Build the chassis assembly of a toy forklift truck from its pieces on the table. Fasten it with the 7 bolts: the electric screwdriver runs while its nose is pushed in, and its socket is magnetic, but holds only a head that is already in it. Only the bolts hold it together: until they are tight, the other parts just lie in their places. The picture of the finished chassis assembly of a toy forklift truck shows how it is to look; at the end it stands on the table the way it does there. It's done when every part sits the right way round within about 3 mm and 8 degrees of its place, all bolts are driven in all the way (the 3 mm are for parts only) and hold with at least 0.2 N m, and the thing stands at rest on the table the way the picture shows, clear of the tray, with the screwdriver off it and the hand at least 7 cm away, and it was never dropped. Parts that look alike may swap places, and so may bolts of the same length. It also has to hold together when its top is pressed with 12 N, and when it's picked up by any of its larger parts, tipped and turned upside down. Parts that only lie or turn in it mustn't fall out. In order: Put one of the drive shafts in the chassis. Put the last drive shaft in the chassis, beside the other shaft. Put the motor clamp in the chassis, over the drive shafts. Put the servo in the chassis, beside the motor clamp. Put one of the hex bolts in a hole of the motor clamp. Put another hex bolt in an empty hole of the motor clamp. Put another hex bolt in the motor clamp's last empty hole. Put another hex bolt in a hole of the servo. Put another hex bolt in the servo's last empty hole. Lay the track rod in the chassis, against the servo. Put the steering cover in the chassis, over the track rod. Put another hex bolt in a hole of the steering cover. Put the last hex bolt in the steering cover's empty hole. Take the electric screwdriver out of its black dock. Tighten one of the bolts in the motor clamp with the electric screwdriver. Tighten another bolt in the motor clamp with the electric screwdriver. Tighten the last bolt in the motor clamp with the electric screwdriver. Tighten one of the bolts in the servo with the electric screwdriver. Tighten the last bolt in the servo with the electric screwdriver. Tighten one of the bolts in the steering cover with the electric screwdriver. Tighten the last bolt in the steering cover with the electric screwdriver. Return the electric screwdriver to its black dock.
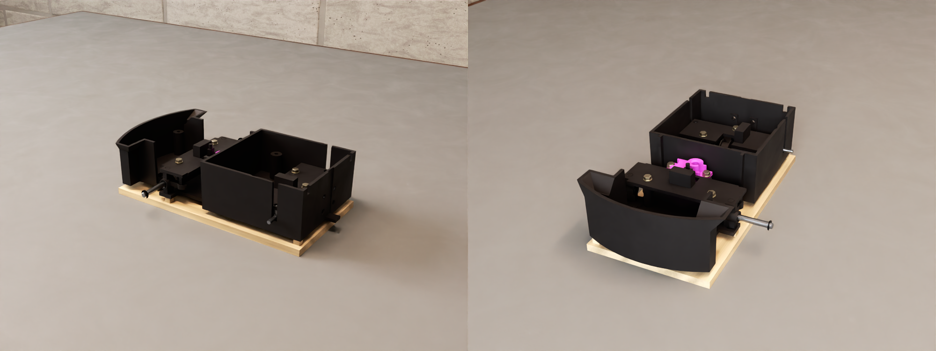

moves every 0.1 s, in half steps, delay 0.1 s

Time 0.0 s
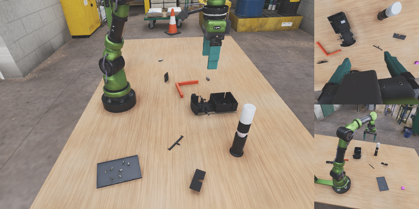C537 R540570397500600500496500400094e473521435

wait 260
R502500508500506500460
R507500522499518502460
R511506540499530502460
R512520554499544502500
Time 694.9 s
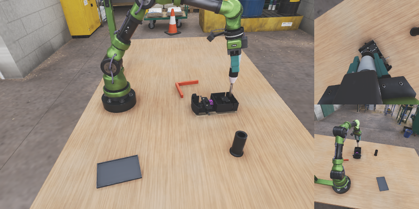C537 R578597433521598494469501405040e490529449

R501512498
R500514500
R501512503
R501510503
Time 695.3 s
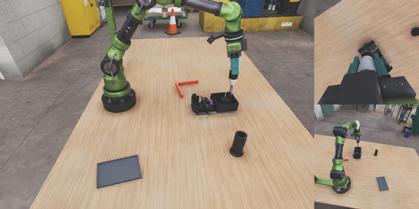C537 R578600432521598494469501405040e491529449

R500506500
R500504500
R500504500
R500504500
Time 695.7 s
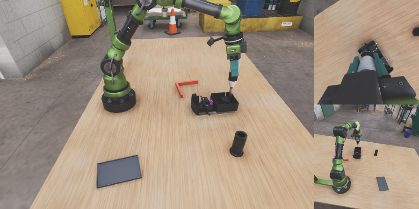C537 R578602433521598494469501405040e491529449

R500502500
R501506498
R501512498
R501514498
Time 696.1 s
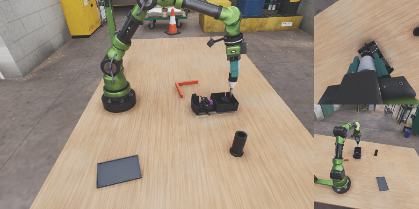C537 R578602433521598495469501405040e491530449

hold
hold
R500508500
hold
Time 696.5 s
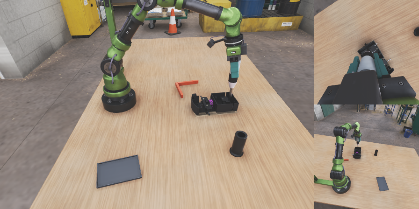C537 R578603433521598495469502405040e491530449

hold
hold
hold
hold
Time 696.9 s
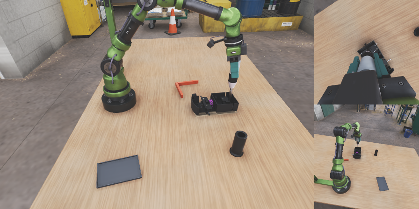C537 R578603433521598495469501405040e491530449

hold
hold
hold
hold
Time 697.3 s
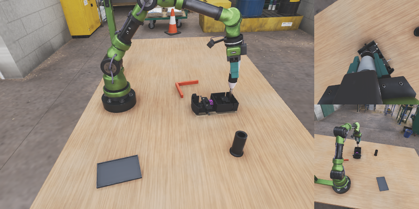C537 R578603433521598495469501405040e491530449

hold
hold
hold
hold
